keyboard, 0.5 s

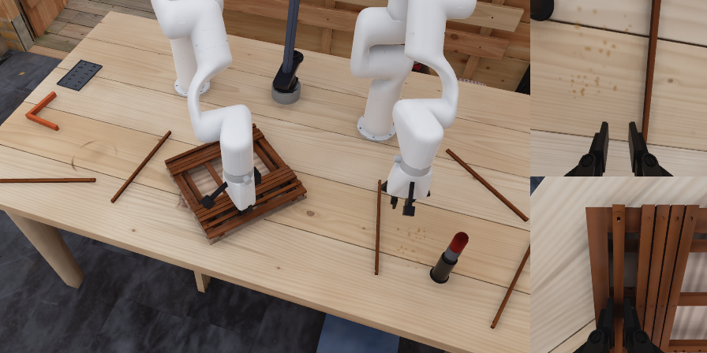R -74 1059 742, 0 100 1, -50 -1 86, 12. L 361 1046 746, 0 100 0, -98 0 18, 26. Camera 1122, -1 78 62, 100 1 0

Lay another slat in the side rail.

R> z4 L> a30 f14 s34
